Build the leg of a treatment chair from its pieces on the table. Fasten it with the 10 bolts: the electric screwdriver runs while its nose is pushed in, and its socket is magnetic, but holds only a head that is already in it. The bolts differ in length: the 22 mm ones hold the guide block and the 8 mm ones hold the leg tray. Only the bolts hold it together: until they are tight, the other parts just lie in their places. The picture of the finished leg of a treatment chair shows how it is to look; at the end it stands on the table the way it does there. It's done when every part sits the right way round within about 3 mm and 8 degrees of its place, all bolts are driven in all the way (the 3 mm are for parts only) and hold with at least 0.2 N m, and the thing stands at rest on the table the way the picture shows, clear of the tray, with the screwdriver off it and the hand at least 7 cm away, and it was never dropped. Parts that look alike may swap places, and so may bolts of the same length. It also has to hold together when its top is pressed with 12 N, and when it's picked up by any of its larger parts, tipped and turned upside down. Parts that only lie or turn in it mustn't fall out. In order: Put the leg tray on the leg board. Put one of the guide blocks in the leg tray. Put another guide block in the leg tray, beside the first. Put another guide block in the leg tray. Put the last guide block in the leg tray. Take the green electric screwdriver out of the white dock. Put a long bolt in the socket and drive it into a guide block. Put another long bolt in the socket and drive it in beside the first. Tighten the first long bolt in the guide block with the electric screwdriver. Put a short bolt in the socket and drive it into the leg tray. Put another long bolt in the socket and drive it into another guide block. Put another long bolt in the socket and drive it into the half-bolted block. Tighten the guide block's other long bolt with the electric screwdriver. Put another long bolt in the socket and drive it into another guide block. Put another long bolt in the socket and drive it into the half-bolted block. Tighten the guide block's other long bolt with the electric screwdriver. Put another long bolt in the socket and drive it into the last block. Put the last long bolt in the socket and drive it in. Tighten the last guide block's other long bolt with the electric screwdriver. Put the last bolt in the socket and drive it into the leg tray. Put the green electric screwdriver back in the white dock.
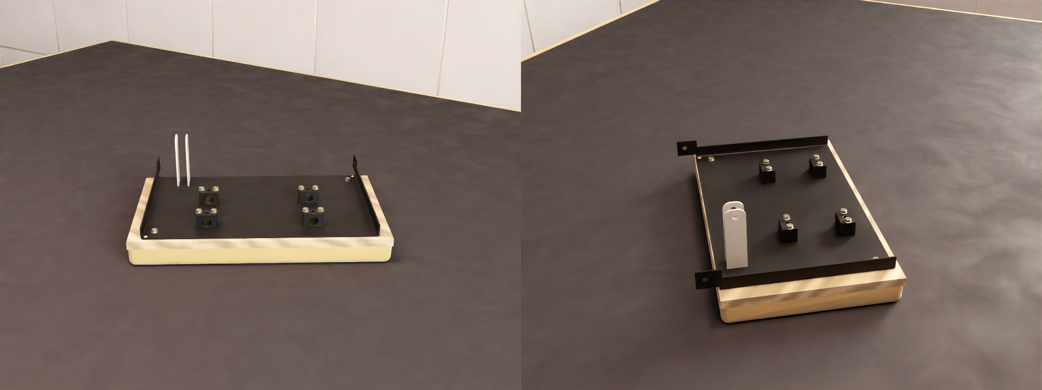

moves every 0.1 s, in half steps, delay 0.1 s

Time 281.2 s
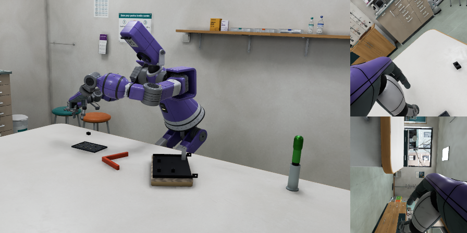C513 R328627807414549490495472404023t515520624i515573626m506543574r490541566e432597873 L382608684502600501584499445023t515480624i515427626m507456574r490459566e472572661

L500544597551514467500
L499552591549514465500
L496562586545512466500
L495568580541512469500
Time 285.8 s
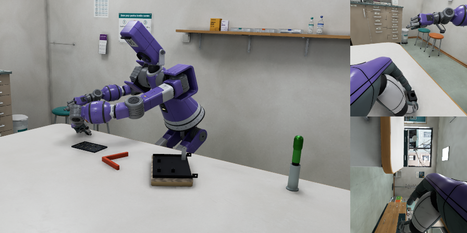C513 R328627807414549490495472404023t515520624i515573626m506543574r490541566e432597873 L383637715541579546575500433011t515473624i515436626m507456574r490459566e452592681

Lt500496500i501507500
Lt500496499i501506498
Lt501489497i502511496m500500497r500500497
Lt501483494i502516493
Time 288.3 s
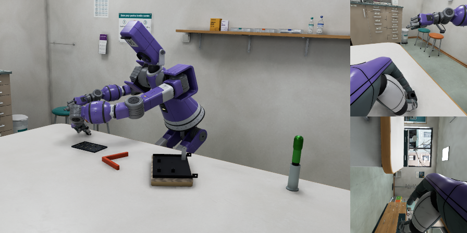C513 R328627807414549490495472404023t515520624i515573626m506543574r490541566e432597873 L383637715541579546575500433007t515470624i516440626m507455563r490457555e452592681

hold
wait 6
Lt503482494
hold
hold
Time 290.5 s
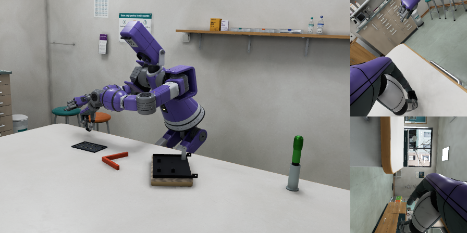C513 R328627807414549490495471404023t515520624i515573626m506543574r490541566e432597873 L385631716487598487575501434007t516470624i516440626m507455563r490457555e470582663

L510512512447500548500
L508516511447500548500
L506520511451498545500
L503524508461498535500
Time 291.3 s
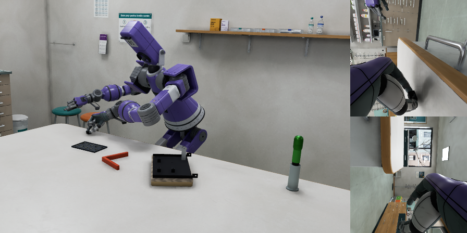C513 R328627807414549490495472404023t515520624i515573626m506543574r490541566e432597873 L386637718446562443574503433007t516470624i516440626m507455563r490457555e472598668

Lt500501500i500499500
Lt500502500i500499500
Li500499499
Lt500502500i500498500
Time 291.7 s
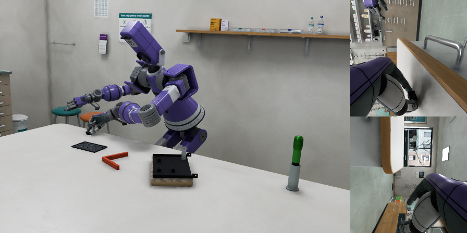C513 R328627807414549490495472404023t515520624i515573626m506543574r490541566e432597873 L386638718446562443575503433011t516473625i516438626m507455563r490457555e472599668

Lt500506500i500491500m500501503r500501503
Lt500510500i500488500m500500504r500501505
Lt499507500m499501508r500501505
Lt499503500m499501507r500501506
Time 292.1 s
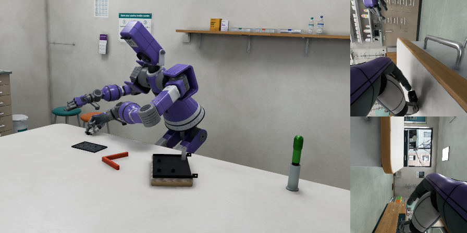C513 R328627807414549490495472404023t515520624i515573626m506543574r490541566e432597873 L386638718446562443575503433023t516480625i516428626m507455566r490458559e472599668

Li499499500m500500505r500501505
Lt500499500m500500503r500501504
hold
Lm500500502
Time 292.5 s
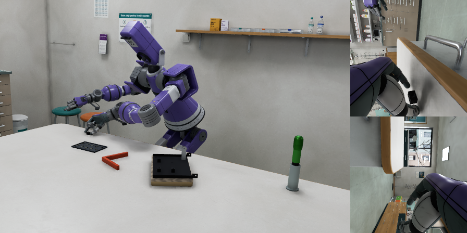C513 R328627807414549490495472404023t515520624i515573626m506543574r490541566e432597873 L386638718446562443575503433024t515481625i515426626m506456574r490460565e472599668

L500500500500498500500m500500501r500500501
L500494500502496498500e492492501
L498488500507486495500
L496480499514472489500
L494480499522456486500
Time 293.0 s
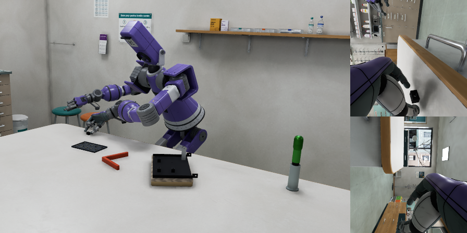C513 R328627807414549490495472404023t515520624i515573626m506543574r490541566e432597873 L386636718455567441581503442024t515481625i515426626m506456574r490460566e469598670

L491480497528444485500e452508539
L491484497532438486500
L493488495534436488500
L495492493537436492500
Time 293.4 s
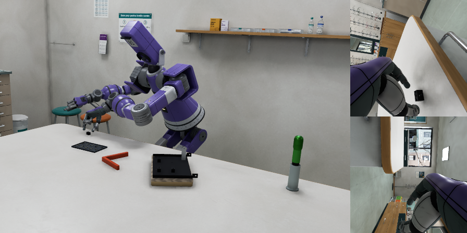C513 R328627807414549490495472404023t515520624i515573626m506543574r490541566e432597873 L385633717487583446598503480024t515480625i515426626m506456574r490460566e460601678

L494494491536436498500e475518535
L494496491537436502500
L496498490536436506500
L498500490536436510500
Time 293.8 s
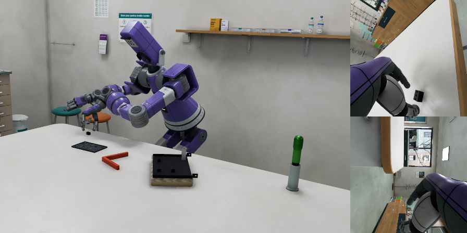C513 R328627807414549490495472404023t515520624i515573626m506543574r490541566e432597873 L385632716507595468597502526024t515480625i515426626m506456574r490460566e457605685

L502504489535436514500
L504508489531440515500e508528521
L503512491525446516500
L501512494519456515500
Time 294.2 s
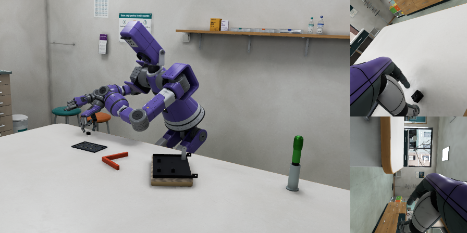C513 R328627807414549490495472404023t515520624i515573626m506543574r490541566e432597873 L385634715505600494577500564024t515480625i515426626m506456574r490460566e458612690

L501512496510472510500
L502508498505486505500
hold
L500502500
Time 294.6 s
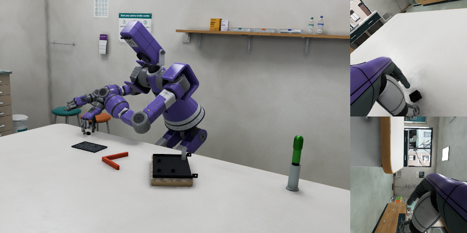C513 R328627807414549490495472404023t515520624i515573626m506543574r490541566e432597873 L385636715501600500567500574024t515480625i515426626m506456574r490460566e460614692

hold
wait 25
L500502500t500495500i500505500
L500506502t500495499i501506499r500500499
L500508502t500489498i501512498m500500497r500500497
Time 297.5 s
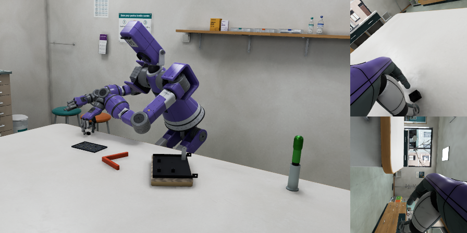C513 R328627807414549490495472404023t515520624i515573626m506543574r490541566e432597873 L385636715501600500568500574019t515477624i515429625m506456574r490460566e460615692

Lt501484496i502516496
Lt501490498i501510498m500500497r500500497
Lt501490498i501509498m500500497r500500497
L500502500t501491498i501508498m500500497r500500497
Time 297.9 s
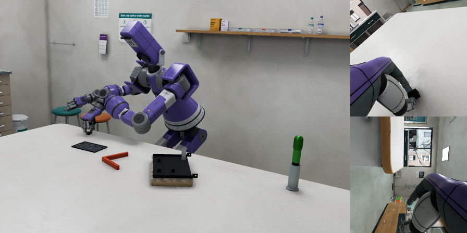C513 R328627807414549490495472404023t515520624i515573626m506543574r490541566e432597873 L385637715501600500568500574002t516466622i516441623m506456570r490460562e460615692

Lt501490497i501510497m500500497r500500497
Lt501489497m500500497r500499497
Lt501488497i502511497m500500497
Lm500500497r500499498
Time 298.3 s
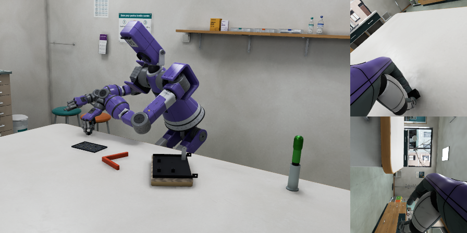C513 R328627807414549490495472404023t515520624i515573626m506543574r490541566e432597873 L385637715501600500568500574001t516465623i516442624m507456566r490459558e460615692

Lt501487496i502512496m500500497r500499498
Lm500499498
Lt501486496r500499499
hold
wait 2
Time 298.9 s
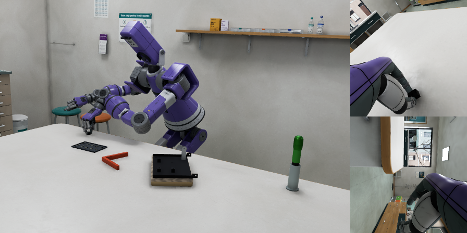C513 R328627807414549490495472404023t515520624i515573626m506543574r490541566e432597873 L385637715500600500568500574003t515466624i517441624m507455563r490457556e460615692

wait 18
Lt502486495
hold
hold
hold
hold
hold
hold
hold
hold
hold
hold
Lt501487496
Lt501494498i501506498
Lt500501500i500499500
hold
Lt500501500i500498500
Lt500502500i500498500
Lt500503500i500497500
Lt500507501i499494501m500501505r500501504
Li499494501m500502507r500502506
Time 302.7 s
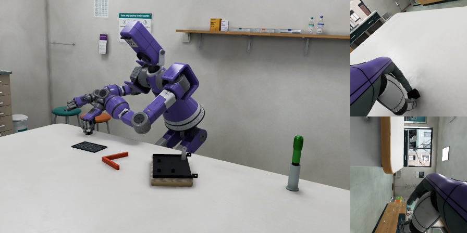C513 R328627807414549490495472404023t515520624i515573626m506543574r490541566e432597873 L385637715501600500568500574007t515469624i517438624m507455563r490457556e460615692

Lt500505501i499495501m500501507r500502507
Lm500500502r500501505
Lm500500502r500500504
Lm500500502r500500502
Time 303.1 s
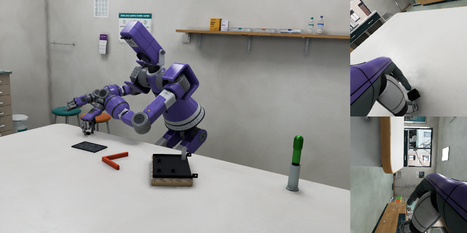C513 R328627807414549490495472404023t515520624i515573626m506543574r490541566e432597873 L385637715501600500568500574016t515475625i516431625m507457570r490460564e460615692

hold
Lm500500502
L500498498m500500502
L500494498m500499502
L500490498
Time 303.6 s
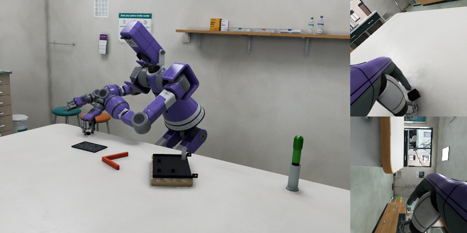C513 R328627807414549490495472404023t515520624i515573626m506543574r490541566e432597873 L385637715501600500568500574016t515475625i515431625m507457574r490460566e460615692

L500486500
L500486500
L500488500
L500492500i500499500
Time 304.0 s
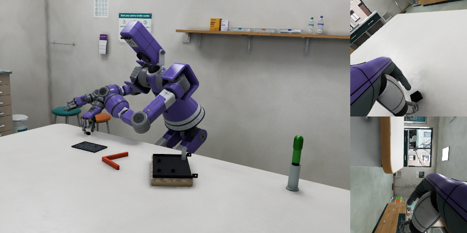C513 R328627807414549490495472404023t515520624i515573626m506543574r490541566e432597873 L385634715500600500568500574016t515475625i515431625m507456574r490460566e459614692

hold
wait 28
L500502500
L498508500
L498514500500502500500
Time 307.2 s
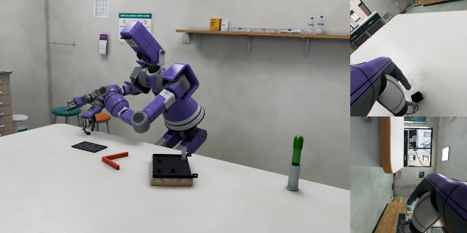C513 R328627807414549490495472404023t515520624i515573626m506543574r490541566e432597873 L385634715501600500568500574017t515475625i516430626m507456574r490460566e459614692

L500516500500504502500
L500514500500504502500
L500510500
Lt500496500i500503500
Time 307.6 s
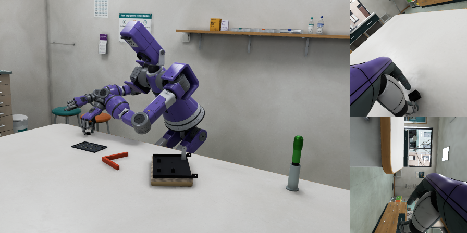C513 R328627807414549490495472404023t515520624i515573626m506543574r490541566e432597873 L385637715500600500569500572017t515475625i516430626m507456574r490460566e460615692

Lt500493500i500505500
Li500505500
L500502500t500494500i500505500
Lt500495500i500505500
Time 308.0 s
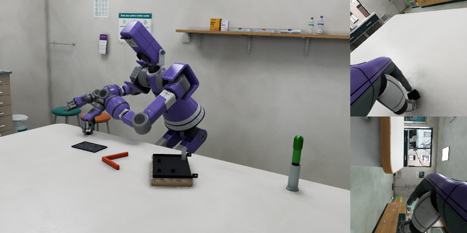C513 R328627807414549490495472404023t515520624i515573626m506543574r490541566e432597873 L385637715500600500569500572008t515469625i516435626m507456574r490460566e461615692

Lt500495500i500506500
Lt500494500i501506500
Lt500497499i500502499
L500500500t500492497i501508497m500500499
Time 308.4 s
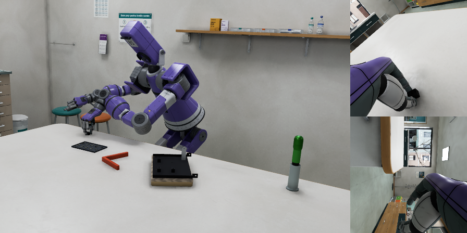C513 R328627807414549490495472404023t515520624i515573626m506543574r490541566e432597873 L385637715500600500569500572002t515465626i516440626m507456574r490460566e461615692

Lt501485495i502514495m500500497r500500497
Lt502482493i503517493
Li503517494m500500497r500500497
Lm500500497r500500497
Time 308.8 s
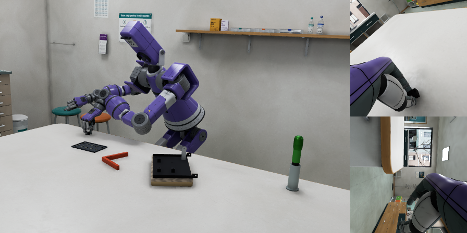C513 R328627807414549490495472404023t515520624i515573626m506543574r490541566e432597873 L385637715500600500569500572000t515464624i516441625m507456572r490460563e461615692

Lm500500497
Li503518493m500500497r500500497
Lm500500497r500499497
Lm500500497
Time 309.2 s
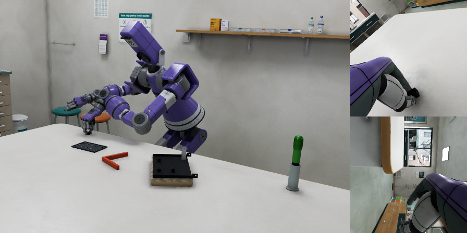C513 R328627807414549490495472404023t515520624i515573626m506543574r490541566e432597873 L385637715500600500569500572000t516463624i516440626m507456568r490460560e461615692

Lt501483494m500500497r500499498
Lm500500497r500499498
hold
Lm500499498r500499499
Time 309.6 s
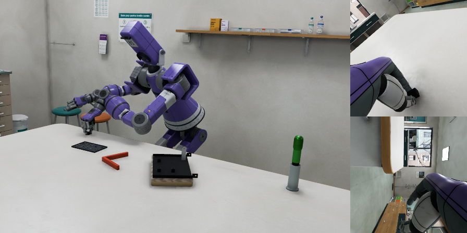C513 R328627807414549490495472404023t515520624i515573626m506543574r490541566e432597873 L385637715500600500569500572000t515463624i516441625m507456564r490458557e461615692

hold
hold
hold
hold
hold
hold
hold
hold
hold
hold
hold
hold
Lt502483494
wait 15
L500496500
L500490498e497490492
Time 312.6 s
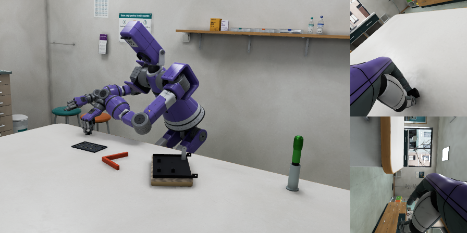C513 R328627807414549490495472404023t515520624i515573626m506543574r490541566e432597873 L385637715500600500569500572001t515464624i516441625m507455563r490457556e461615692

L503474493500502500500e494476479
L509456484e494462465
L521444466500506500500e506446440
L533438444500508500500e524430417
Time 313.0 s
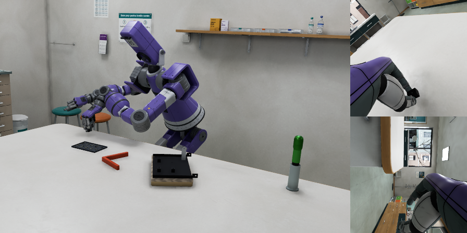C513 R328627807414549490495471404023t515520624i515573626m506543574r490541566e432597873 L387629712500600500571500571001t515464624i516441625m507455563r490457556e460608685

L544442424500512500500
L550450412500512500500e566460424
L556458409500512500500t502484494
L558462409500512500500
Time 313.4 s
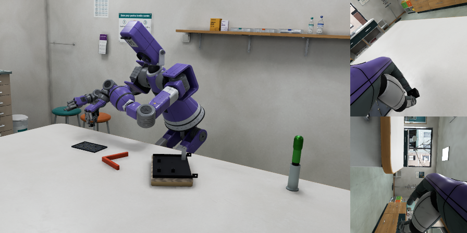C513 R328627807414549490495471404023t515520624i515573626m506543574r490541566e432597873 L397619695499600499576501565001t515464624i516441625m507455563r490457556e472599668

L558470411500512500500
L559476409500512500500
L562482412500512500500e601476462
L566484410500512500500
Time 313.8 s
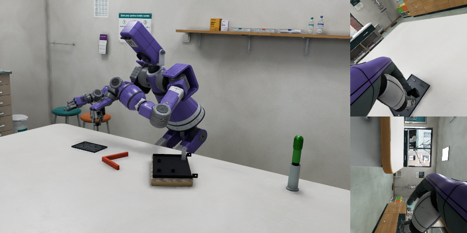C513 R328627807414549490495471404023t515520624i515573626m506543574r490541566e432597873 L408614677499600499581501558001t516464624i516441625m507455563r490457556e491595659

L570486411500512500500
L571490415500512500500
L574490412500512500500
L574494412500512500500
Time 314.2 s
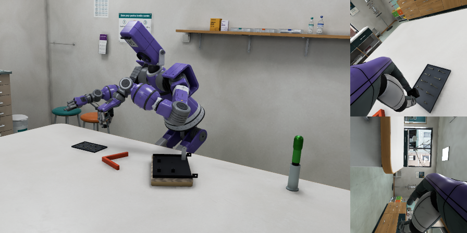C513 R328627807414549490495471404023t515520624i515573626m506543574r490541566e432597873 L423611659499600499586502551001t516464624i516441625m507455563r490457556e514590656

L579496414500512500500
L582498419500512502500
L586498420500512502500
L585500427500512500500
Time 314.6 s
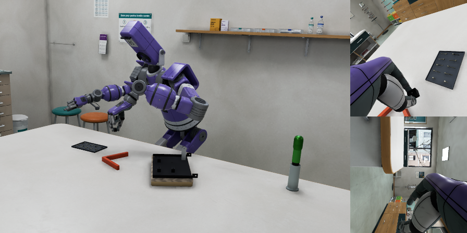C513 R328627807414549490495471404023t515520624i515573626m506543574r490541566e432597873 L439611641498600500590502543001t516464624i516441625m507455563r490457556e535583658

L586500433500512500500
L590502432500512500500
L591504436500512502500
L591508440500512502500
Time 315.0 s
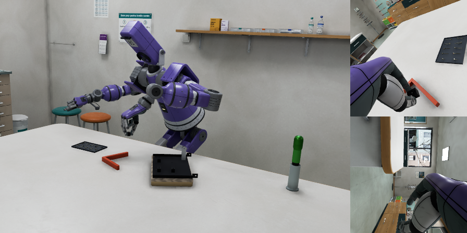C513 R328627807414549490495471404023t515520624i515573626m506543574r490541566e432597873 L457611627497600500594503535001t516464624i516441625m507455563r490457556e549572664

L592510446500512500500
L594512447500514500500
L595516449500514500500
L597520449500514500500
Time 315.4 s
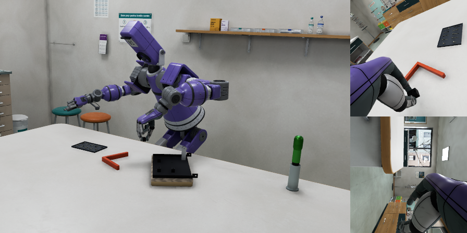C513 R328627807414549490495471404023t515520624i515573626m506543574r490541566e432597873 L476614616496600500597503526001t516464624i516441625m507455563r490457556e557561669

L596528453500514500500i503518493
L596534457500514500500
L585542463500512500500
L576546469500510500500
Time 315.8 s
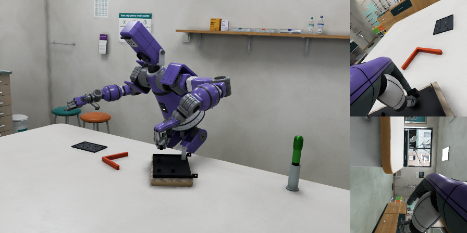C513 R328627807414549490495471404023t515520624i515573626m506543574r490541566e432597873 L495620607496600501598504517001t516464624i516441625m507455563r490457556e558560670

L553546479500508500500
L536538486t501484494
L515526493
L508516497500500498500
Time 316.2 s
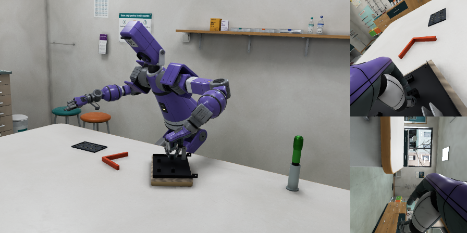C513 R328627807414549490495472404023t515520624i515573626m506543574r490541566e432597873 L503628603495600501599504514001t515464624i516441625m507455563r490457556e557563669

L504508499
hold
hold
hold
hold
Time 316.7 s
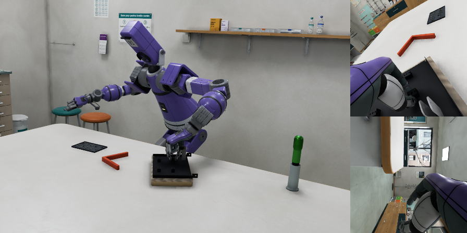C513 R328627807414549490495472404023t515520624i515573626m506543574r490541566e432597873 L504629603496600501599504514001t515464624i516441625m507455563r490457556e557563668

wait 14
Lt501484495
hold
hold
hold
hold
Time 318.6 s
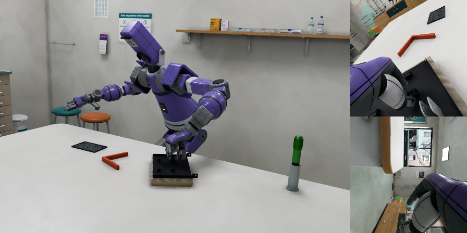C513 R328627807414549490495472404023t515520624i515573626m506543574r490541566e432597873 L504629603496600501599504514001t515464625i516441625m507455563r490457556e557563668

hold
hold
hold
hold
Lt502483494
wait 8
L498502498
L496504499
L494504499
L496504499
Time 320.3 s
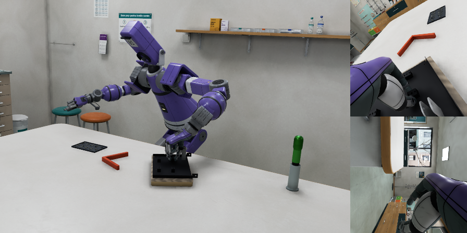C513 R328627807414549490495472404023t515520624i515573626m506543574r490541566e432597873 L503629603496600501599504514001t515464625i516441625m507455563r490457556e556564668

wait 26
Lt501486495i502514495
Lt501495498i501505498
Lt500501500i500499500
Lt500501500i500499500
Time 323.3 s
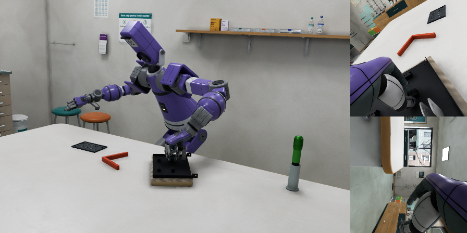C513 R328627807414549490495472404023t515520624i515573626m506543574r490541566e432597873 L503630603496600501599504514003t515465624i516440625m507455563r490457556e556564668

Lt500502500i500499500
Lt500502500i500498500
Lt500506500i499495500m500500501r500500501
Lt500508500i499493500m500501505r500502505
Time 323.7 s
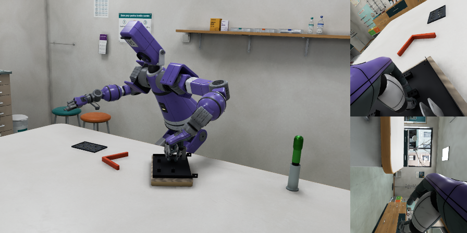C513 R328627807414549490495472404023t515520624i515573626m506543574r490541566e432597873 L503630603496600501599504514007t515469625i515437625m507455563r490457556e556564668

Lt500506500i500495500m500501504r500503506
Li500498500m499501507r500502506
Lm499500504r500500505
Lm500499504
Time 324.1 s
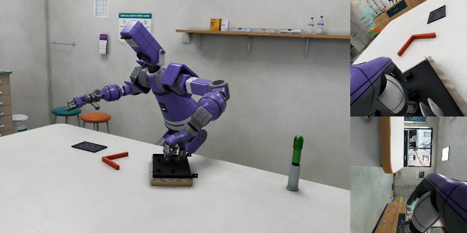C513 R328627807414549490495472404023t515520624i515573626m506543574r490541566e432597873 L503630603496600501599504514015t515474625i515432625m506456570r490460564e556564668

Lm500500502r500500502
L500494500m500500502
L500488500m500500502
L500474500m500500502
